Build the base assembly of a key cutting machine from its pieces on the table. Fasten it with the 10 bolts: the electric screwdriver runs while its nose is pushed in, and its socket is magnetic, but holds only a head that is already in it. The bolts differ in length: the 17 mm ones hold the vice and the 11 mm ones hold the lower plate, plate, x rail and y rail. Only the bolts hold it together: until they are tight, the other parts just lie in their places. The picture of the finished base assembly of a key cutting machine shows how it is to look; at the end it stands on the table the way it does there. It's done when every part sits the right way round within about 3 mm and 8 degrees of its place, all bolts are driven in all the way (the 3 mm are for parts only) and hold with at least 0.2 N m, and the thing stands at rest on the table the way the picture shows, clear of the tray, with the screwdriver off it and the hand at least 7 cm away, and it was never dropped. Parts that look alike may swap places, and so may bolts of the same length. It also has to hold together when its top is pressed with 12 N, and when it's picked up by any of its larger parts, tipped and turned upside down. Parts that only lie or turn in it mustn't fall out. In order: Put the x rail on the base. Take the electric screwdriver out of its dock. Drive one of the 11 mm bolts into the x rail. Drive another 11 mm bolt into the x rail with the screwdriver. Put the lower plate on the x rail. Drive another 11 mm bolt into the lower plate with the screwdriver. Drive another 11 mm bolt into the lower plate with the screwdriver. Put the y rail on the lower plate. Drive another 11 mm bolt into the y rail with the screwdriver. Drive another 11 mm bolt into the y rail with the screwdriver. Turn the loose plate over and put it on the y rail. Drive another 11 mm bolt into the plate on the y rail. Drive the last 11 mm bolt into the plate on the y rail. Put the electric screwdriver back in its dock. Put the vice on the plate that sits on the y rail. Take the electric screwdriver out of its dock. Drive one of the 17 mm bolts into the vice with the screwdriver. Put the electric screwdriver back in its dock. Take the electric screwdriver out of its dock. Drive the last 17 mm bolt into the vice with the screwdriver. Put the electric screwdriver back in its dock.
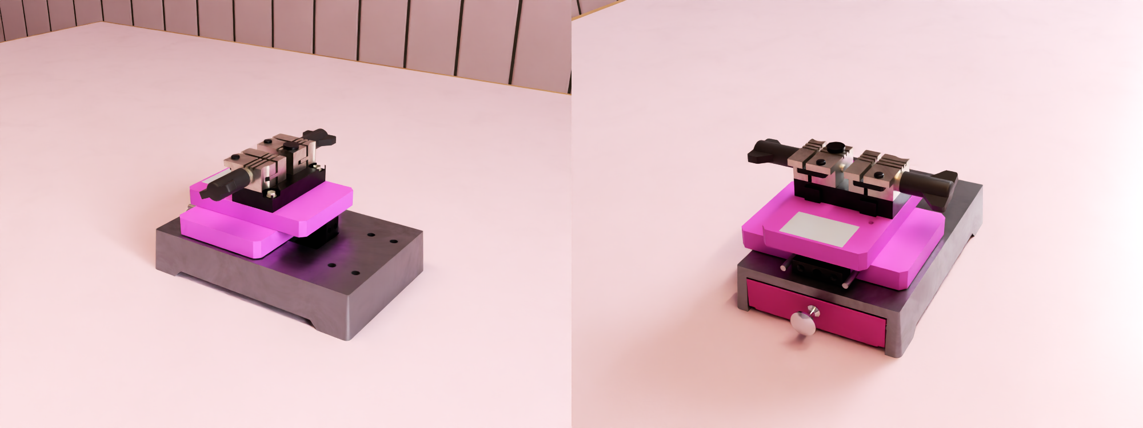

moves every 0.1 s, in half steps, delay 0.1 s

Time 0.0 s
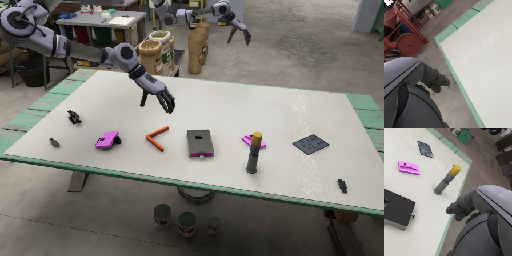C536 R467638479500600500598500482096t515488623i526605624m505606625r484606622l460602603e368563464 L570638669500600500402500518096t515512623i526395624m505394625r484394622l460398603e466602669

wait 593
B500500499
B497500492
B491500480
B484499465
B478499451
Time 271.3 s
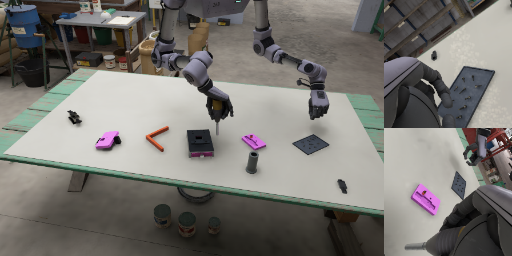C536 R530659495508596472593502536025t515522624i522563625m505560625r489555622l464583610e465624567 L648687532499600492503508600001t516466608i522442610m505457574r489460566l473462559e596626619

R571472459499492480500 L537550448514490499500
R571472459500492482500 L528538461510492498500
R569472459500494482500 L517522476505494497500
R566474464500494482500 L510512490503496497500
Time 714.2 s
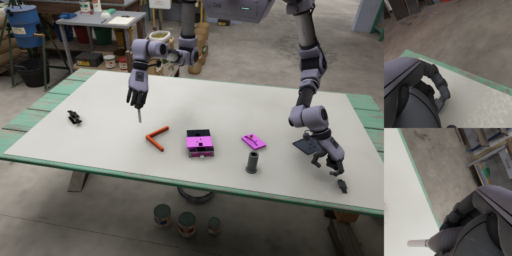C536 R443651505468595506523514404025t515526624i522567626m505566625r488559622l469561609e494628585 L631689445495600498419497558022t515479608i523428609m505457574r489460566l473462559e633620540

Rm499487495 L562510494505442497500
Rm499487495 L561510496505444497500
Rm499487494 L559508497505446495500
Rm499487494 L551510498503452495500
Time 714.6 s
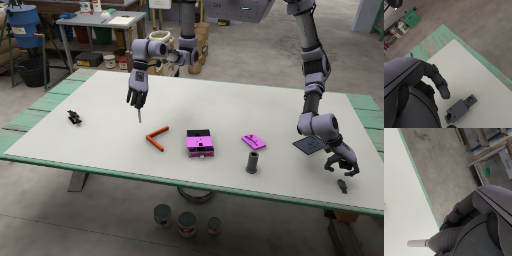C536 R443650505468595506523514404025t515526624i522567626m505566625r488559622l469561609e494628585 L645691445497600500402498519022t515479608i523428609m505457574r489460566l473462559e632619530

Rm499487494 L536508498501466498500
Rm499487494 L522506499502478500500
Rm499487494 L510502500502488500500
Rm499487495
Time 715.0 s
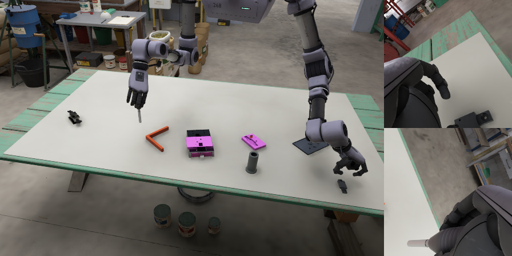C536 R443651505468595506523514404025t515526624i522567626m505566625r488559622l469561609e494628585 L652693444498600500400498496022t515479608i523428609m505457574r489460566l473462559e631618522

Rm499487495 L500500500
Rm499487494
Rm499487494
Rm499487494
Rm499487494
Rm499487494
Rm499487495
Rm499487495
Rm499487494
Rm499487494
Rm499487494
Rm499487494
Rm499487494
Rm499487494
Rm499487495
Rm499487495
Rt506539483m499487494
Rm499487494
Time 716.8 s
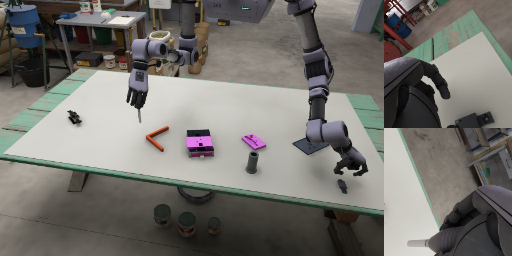C536 R443650505468595506523514404025t515526624i522567626m505566625r488559622l469561609e494628585 L652693444499600501400499495022t515479608i523428609m505457574r489460566l473462559e631618521

Rm499487494
Rm499487495
Rm499487495 L500504500
Rm499487495 L500510498
Rm499487494 L500520498
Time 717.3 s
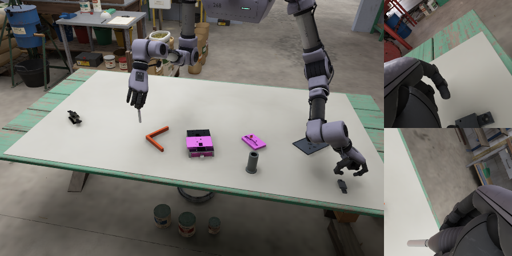C536 R443650505468595506523514404025t515526624i522567626m505566625r488559622l469561609e494628585 L652693444499600501400499495022t515479608i523428609m505457574r489460566l473462559e631618521

Rm499487494 L498530500500500498500
Rm499487494 L498538500
Rm499487495 L498544500
Rm499487495 L500542500498502500500
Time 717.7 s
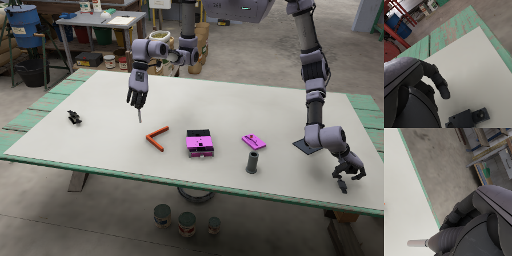C536 R443651505468595506523514404025t515526624i522567626m505566625r488559622l469561609e495628585 L652699444500600501400500495022t515479608i523428609m505457574r489460566l473462559e627620519

Rm499487494 L502536500
Rm499487494 L502528500
Rm499487494 L500520500
Rm499487494 L498514500
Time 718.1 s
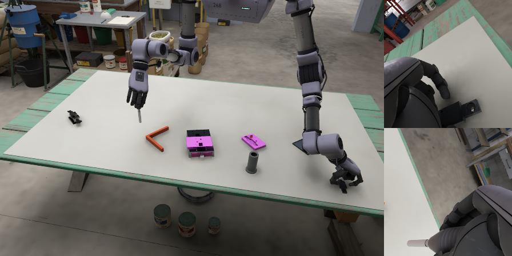C536 R443651505468595506523514404025t515526624i522567626m505566625r488559622l469561609e495628585 L652707444499600500400499496022t515479608i523428609m505457574r489460566l473462559e622621516

Rm499487494 L498508500
Rm499487495 L500504498
Rm499487495
Rm499487494 Li500499501
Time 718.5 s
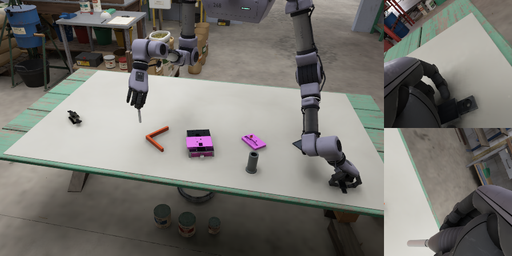C536 R443650505468595506523514404025t515526624i522567626m505566625r488559622l469561609e494628585 L652709444499600500400499496022t515479608i523429609m505457574r489460566l473462559e621621515

Rm499487494
Rm499487494
Rm499487494 Lt501500501
Rm499487494 Lt501498500i500501501
Rm499487494 Lt501497501
Rm499487494 Lt500497500i500502500
Rm499487495 L498502500t500495499i500504499m500500497r500499498l500500498
Rm499487495 Lt500494498i499506498r500500497
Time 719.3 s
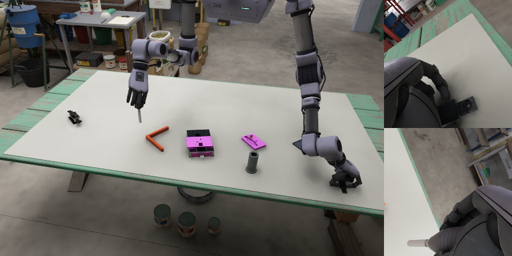C536 R444651505468595506523514404025t515526624i522567626m505566625r488559622l469561609e494628585 L652709444500600499400500496019t516477608i523430609m505457574r489460566l473462559e621621515

Rm499487494 Lm500500497r500500497l500500498
Rm499487494 Lt501496499i500504499m500500497r500500497l500500498
Rm499487494 Lt500496500i500503500m500500497r500500497l500500498
Rm499487494 L500500500i500503500m500500497l500500498
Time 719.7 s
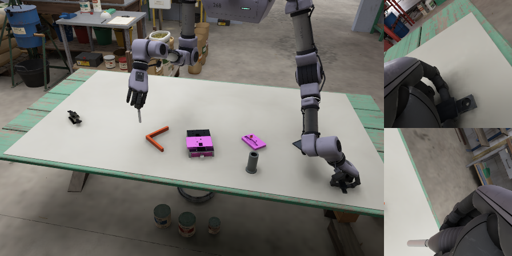C536 R443650505468595506523514404025t515526624i522567626m505566625r488559622l469561609e494628585 L652710444499600500400499496012t516472607i523435608m505456570r489460562l473462557e621621515

Rm499487494 L500502500t500495499i500504499m500500497r500499497l500500498
Rm499487494 Li500505499m500500497l500500498
Rm499487494 L500504502t501494499m500500497r500499497l500499498
Rm499487494 Li500505499m500500497r500499498l500499498
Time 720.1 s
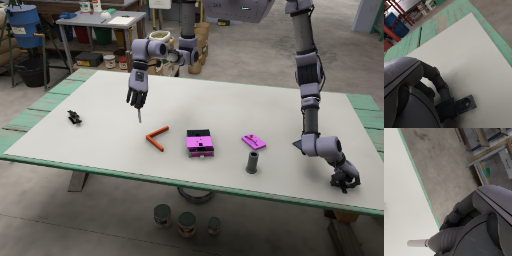C536 R443650505468595506523514404025t515526624i522567626m505566625r488559622l469561609e494628585 L652710444499600500400499496011t515471607i523435608m505456566r488459559l473462554e620621515

Rm499487494 L500502502m500499498r500499498l500499498
Rm499487494 Li500505498r500499499l500499498
Rm499487494 Lm500499499r500499499
Rm499487494 Ll500499499
Rm499487494
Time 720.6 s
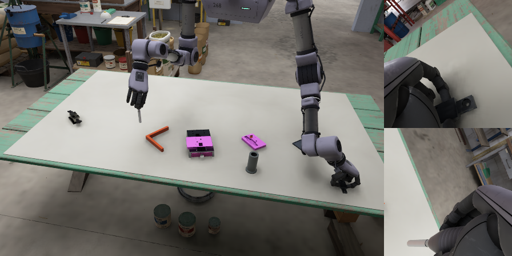C536 R443650505468595506523514404025t515526624i522567626m505566625r488559622l469561609e494628585 L652710444499600500400499496011t515471608i522436608m505455563r488457556l472460551e621621515

Rm499487494
Rm499487494
Rm499487494
Rm499487494
Rm499487494 L500498502
Rm499487494 L500490502
Rm499487495 L498478500t501494498
Rm499487494 L498462499500498498500
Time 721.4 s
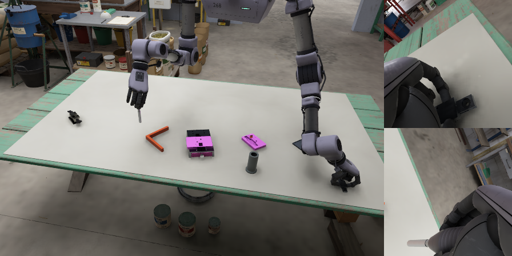C536 R443651505468595506523514404025t515526624i522567626m505566625r488559622l469561609e494628585 L652708445499600500400499496011t515471608i522436608m505455563r488457556l472460551e621621516

Rm499487494 L500444502
Rm499487494 L500434502
Rm499487494 L500430500
Rm499487494 L500436498
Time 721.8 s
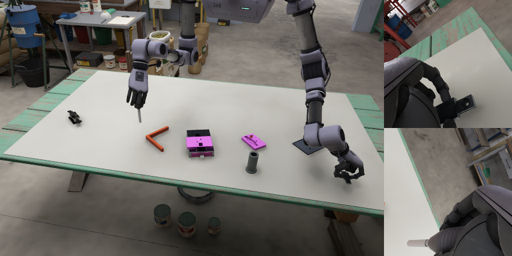C536 R443651505468595506523514404025t515526624i522567626m505566625r488559622l469561609e494628585 L652696445501600499400501495011t515471608i522436608m505455563r488457556l472460551e628620521

Rm499487494 L500454498
Rm499487494 L500472500502500500500
Rm499487495
Rm499487495
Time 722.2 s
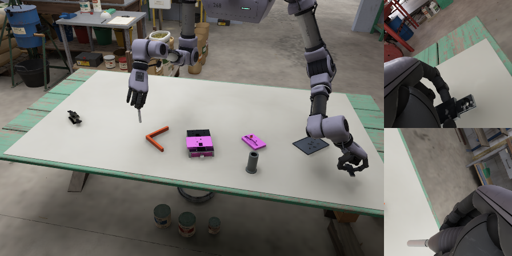C536 R443650505468595506523514404025t515526624i522567626m505566625r488559622l469561609e494628585 L652687445501600500400501495011t515471608i522436608m505455563r488457556l472460551e634617523

Rm499487494
Rm499487494
Rm499487494
Rm499487494
Rm499487494
Rm499487494
Rm499487494
Rm499487494
Rm499487494
Rm499487494
Rm499487494
Rm499487494
Rm499487494
Rm499487494
Rm499487494
Rm499487494
Rm499487494
Rm499487494
Rm499487494
Rm499487494
Rm499487494
Rm499487494
Rm499487494
Rm499487494
Rm499487494
Rm499487494
Rm499487494 Lt502494498
Rm499487494
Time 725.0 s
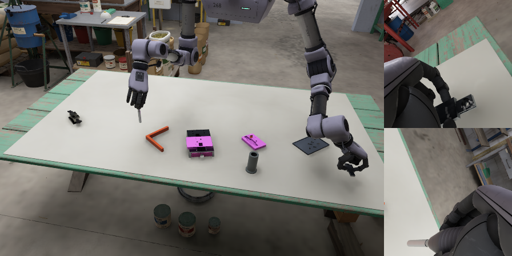C536 R443650505468595506523514404025t515526624i522567626m505566625r488559622l469561609e494628585 L652687445501600500400501495011t515471608i522436608m505455563r488457556l472460551e634617523

Rm499487494
Rm499487494
Rm499487494
Rm499487494
Rm499487494
Rm499487494 Li500505499
Rm499487494
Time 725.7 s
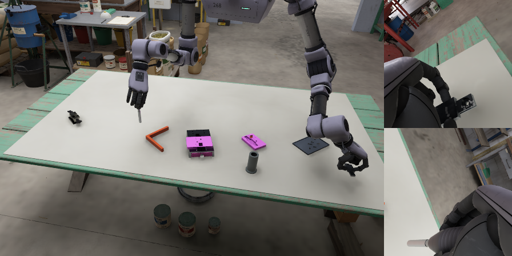C536 R443650505468595506523514404025t515526624i522567626m505566625r488559622l469561609e494628585 L652687445501600500400501495011t516472608i522436608m505455563r488457556l472460551e634617523

Rm499487494
Rm499487494 Lt501493497i500507497
Rm499487494
Rm499487494
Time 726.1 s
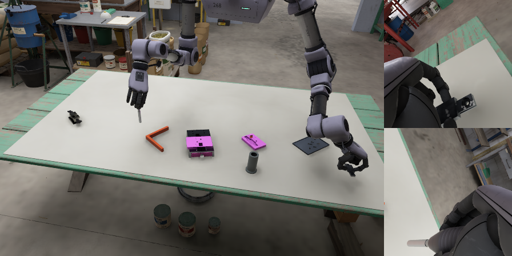C536 R443650505468595506523514404025t515526624i522567626m505566625r488559622l469561609e494628585 L652687445501600500400501495011t516471608i522435609m505455563r488457556l472460551e634617523

Rm499487494 Lt501493498
Rm499487494
Rm499487494
Rm499487494
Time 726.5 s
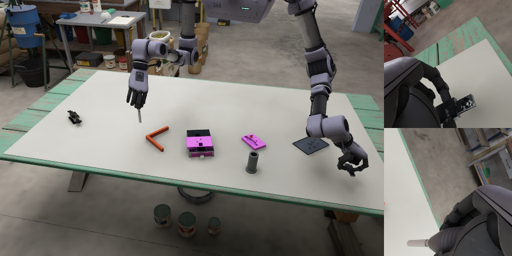C536 R443650505468595506523514404025t515526624i522567626m505566625r488559622l469561609e494628585 L652687445501600500400501495011t515471608i522435609m505455563r488457556l472460551e634617523

Rm499487494
Rm499487494
Rm499487494
Rm499487494
Rm499487494
Rm499487494
Rm499487494
Rm499487494
Rm499487494
Rm499487494
Rm499487494
Rm499487494
Rm499487494
Rm499487494
Rm499487494
Rm499487494
Rm499487494
Rm499487494 B500495502
Rm499487494 B501486507
Rt505539484m499487495 B501474513
Rm499487495 B502463518
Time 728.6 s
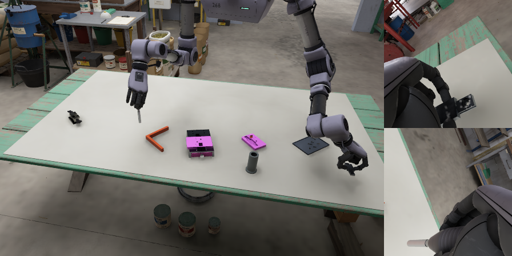C536 R442651504468595506524514404025t515526624i522567626m505566625r488559622l469561609e492628585 L652687446501600500400501494011t515471608i522435609m505455563r488457556l472460551e632617524

Rm499487494 L496500501 B502452523
Rm499487494 B503445527
Rm499487494 B503439530
Rm499487494 B504436531
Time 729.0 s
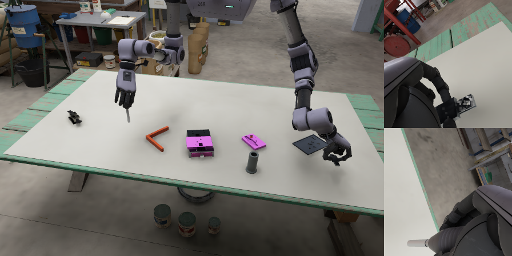C536 R429651505468595504530514406025t515526624i522567626m505566625r488559622l469561609e473628588 L641687461501600500401501488011t515471608i522435609m505455563r488457556l472460551e617617537

Rm499487494 B504434532
Rm499487494 Lt502494498 B504435532
Rm499487494 B504439530
Rm499487494 B503446526
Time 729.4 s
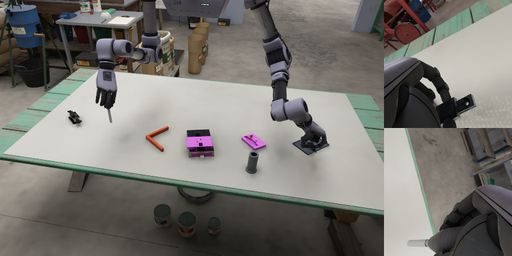C536 R408650504467595501539514409025t515526624i522567626m505566625r488559622l469561609e446628591 L624687480500600500402501478011t515471608i522436609m505455563r488457556l472460551e594617554

Rm499487494 B503452523
Rm499487494 B502462518
Rm499487494 B501473514
Rm499487494 Lt501494498 B500485508
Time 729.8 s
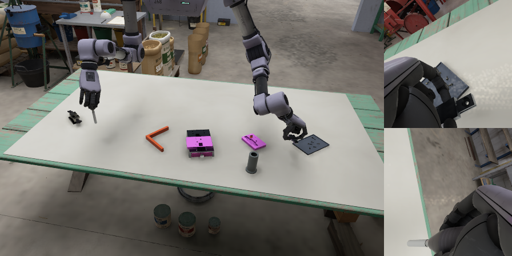C536 R394650502467595498545514412025t515526624i522567626m505566625r488559622l469561609e425628591 L610687493500600500404501472011t516471608i522436609m505455563r488457556l472460551e575617565

Rm499487494 B500493504
Rm499487494 B498492504
Rm499487494 B496482509
Rm499487494 B493469515
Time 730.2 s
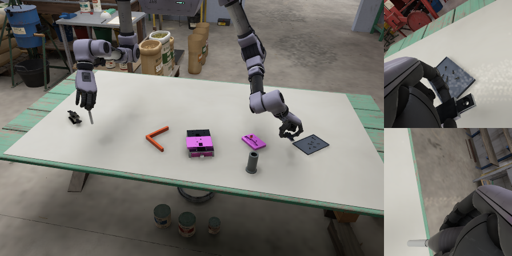C536 R391651501468595498547514413025t515526624i522567626m505566625r488559622l469561609e419628591 L608687496501600500405501470011t516471608i522436609m505455563r488457556l472460551e570617568

Rm499487494 B491457520
Rm499487494 B490449524
Rm499487494 B489442528
Rm499487494 B488439530
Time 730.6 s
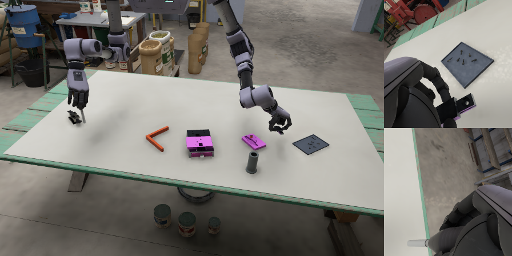C536 R380651503468595496552514416025t515526624i522567626m505566625r488559622l469561609e404628594 L597687511501600500407501464011t516471608i522436609m505455563r488457556l472460551e556617579

Rm499487494 B487437531
Rm499488494 B487435531
Rm499488494 B488438529
Rm499488494 B489443528
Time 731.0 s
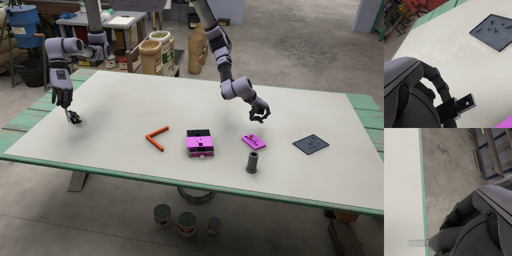C536 R362651504468595493560514421025t515526624i522567626m505566625r488559622l469561609e378628598 L578687532500600500410501456011t516471608i522436609m505455563r488457556l472460551e531617597

Rm499487495 B490449525
Rm499487495 B491456522
Rm499487495 B493466517
Rm499487494 B495477511
